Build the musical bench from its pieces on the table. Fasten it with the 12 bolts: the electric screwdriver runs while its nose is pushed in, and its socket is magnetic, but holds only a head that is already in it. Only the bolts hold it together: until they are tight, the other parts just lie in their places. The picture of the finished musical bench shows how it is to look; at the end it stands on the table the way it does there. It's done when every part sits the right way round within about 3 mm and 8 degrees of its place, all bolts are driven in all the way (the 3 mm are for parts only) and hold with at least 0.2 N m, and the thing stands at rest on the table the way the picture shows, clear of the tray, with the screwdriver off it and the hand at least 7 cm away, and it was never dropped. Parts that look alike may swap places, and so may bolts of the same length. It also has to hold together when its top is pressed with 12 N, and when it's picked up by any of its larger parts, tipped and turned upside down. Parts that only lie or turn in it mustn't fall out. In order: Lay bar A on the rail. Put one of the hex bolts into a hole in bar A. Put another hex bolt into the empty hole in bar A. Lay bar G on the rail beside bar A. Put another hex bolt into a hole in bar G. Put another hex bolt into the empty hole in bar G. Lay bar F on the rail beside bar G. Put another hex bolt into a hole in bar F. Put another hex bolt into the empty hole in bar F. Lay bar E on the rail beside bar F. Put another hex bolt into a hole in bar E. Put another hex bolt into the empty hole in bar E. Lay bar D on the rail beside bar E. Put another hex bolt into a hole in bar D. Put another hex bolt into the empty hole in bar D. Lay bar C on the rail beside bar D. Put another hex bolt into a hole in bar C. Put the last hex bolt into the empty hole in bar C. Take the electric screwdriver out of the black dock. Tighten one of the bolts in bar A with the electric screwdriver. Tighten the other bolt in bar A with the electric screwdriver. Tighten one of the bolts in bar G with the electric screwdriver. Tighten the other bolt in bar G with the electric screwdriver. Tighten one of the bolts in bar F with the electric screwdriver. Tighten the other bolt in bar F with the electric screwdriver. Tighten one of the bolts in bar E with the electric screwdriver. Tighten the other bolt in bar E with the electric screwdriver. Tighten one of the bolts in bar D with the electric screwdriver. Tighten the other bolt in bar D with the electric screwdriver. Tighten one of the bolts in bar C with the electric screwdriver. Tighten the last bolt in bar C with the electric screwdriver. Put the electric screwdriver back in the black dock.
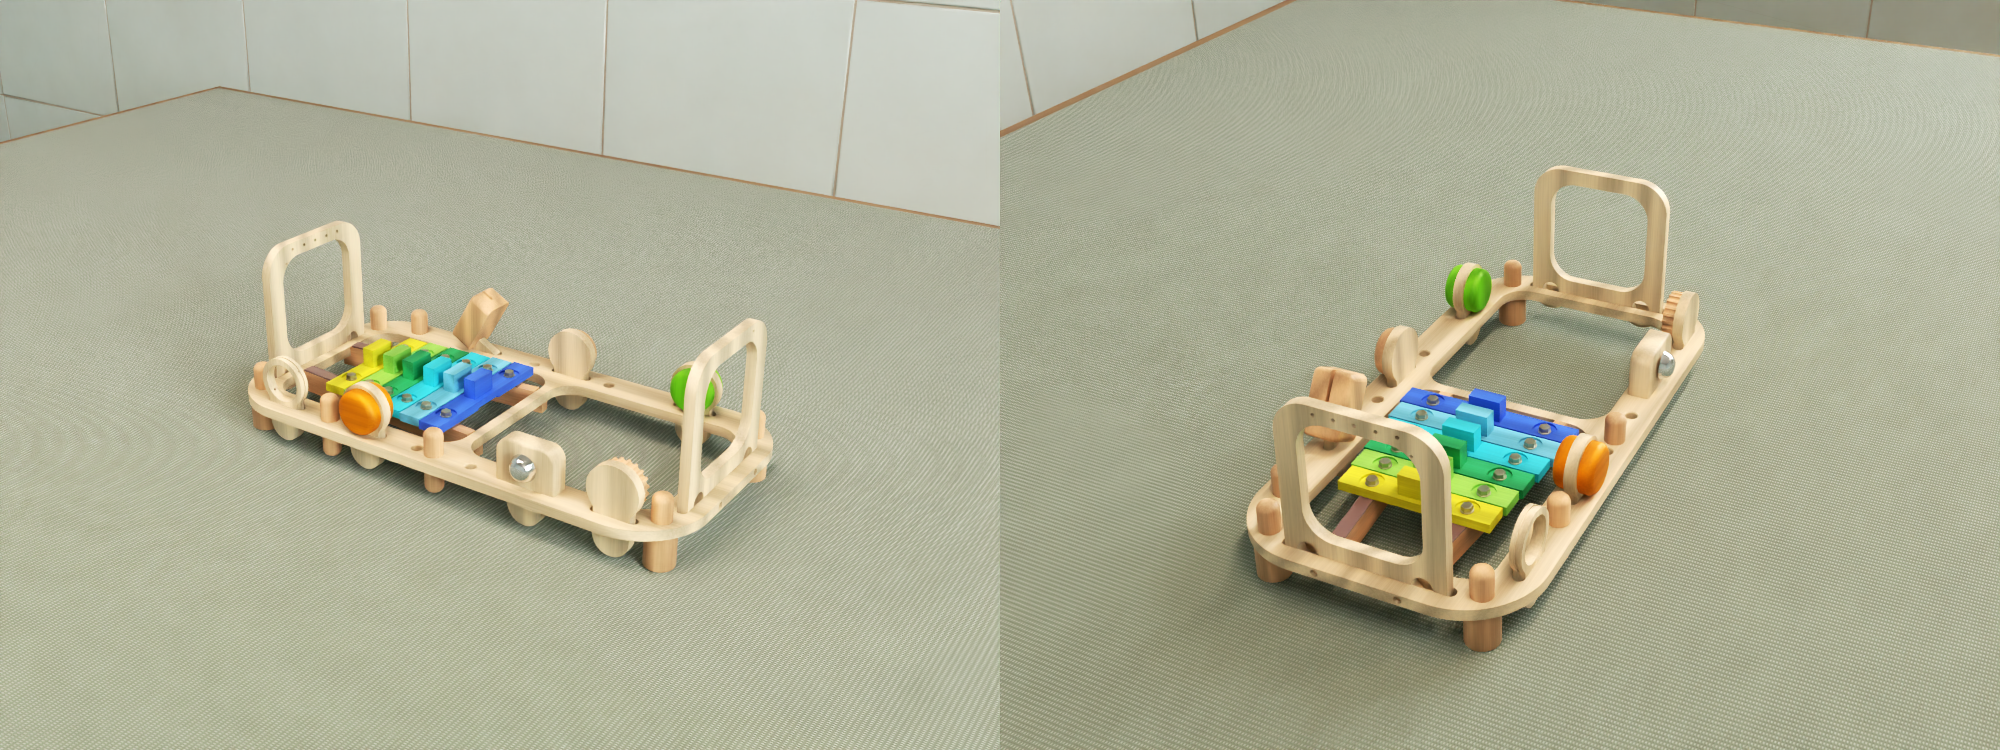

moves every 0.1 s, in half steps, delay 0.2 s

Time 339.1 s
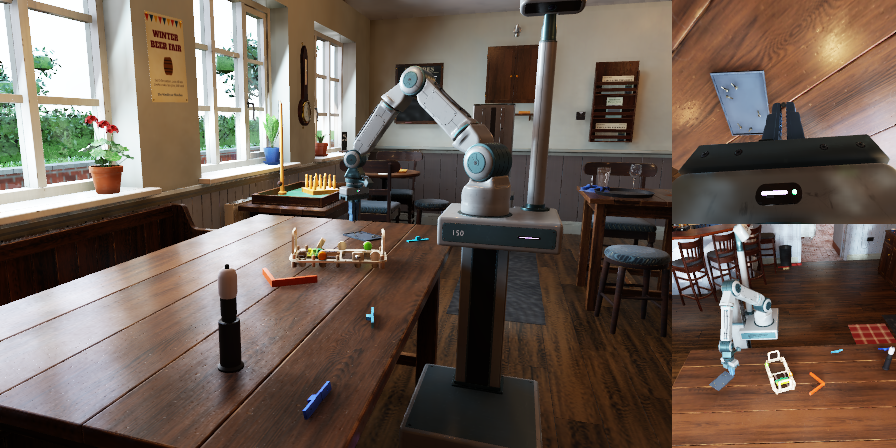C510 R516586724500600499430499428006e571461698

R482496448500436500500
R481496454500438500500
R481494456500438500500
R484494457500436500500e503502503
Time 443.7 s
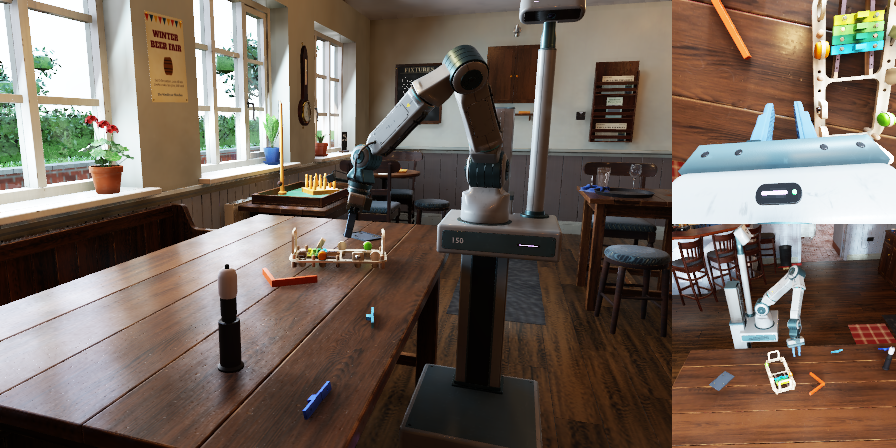C510 R511576614479598502506499600026e583461586

R551492402497502473500
R552492404497502473505
R553494402499500476500e530518471
R552498404498500478497
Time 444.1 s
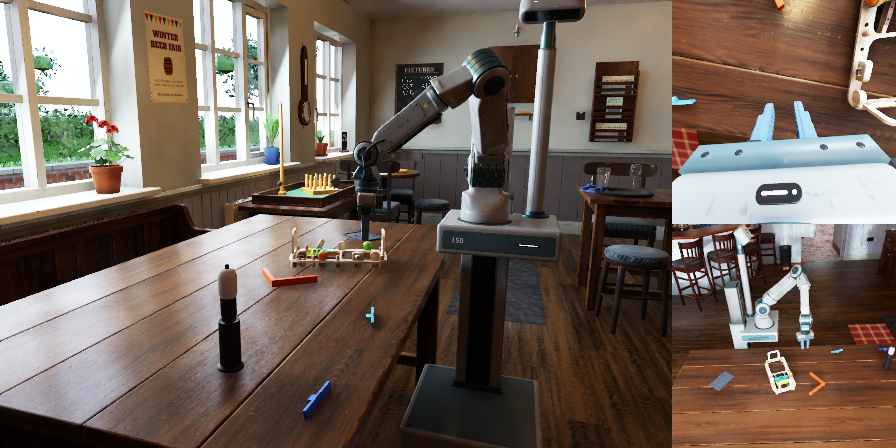C510 R524574591501600501507499600031e595465576

R550506410497500480500
R543516422498500482500
R532528439498500489500
R521534457498500493500
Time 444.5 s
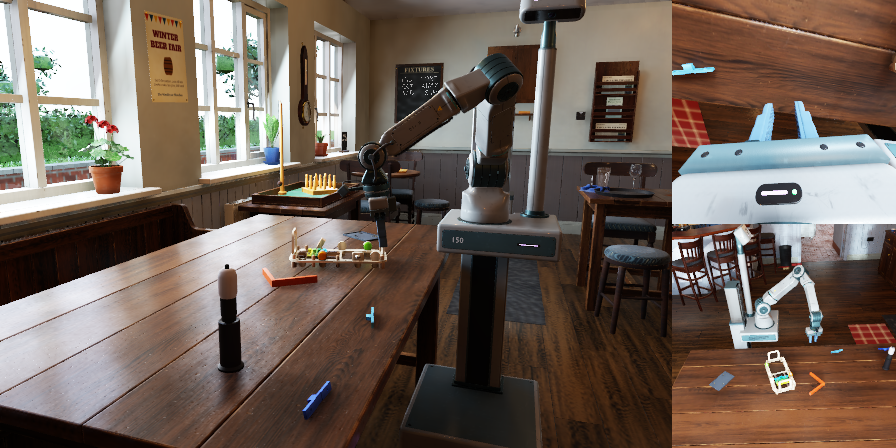C510 R535575572515599500507499600028e600469571

R513530477498500495500
R503522493
hold
hold
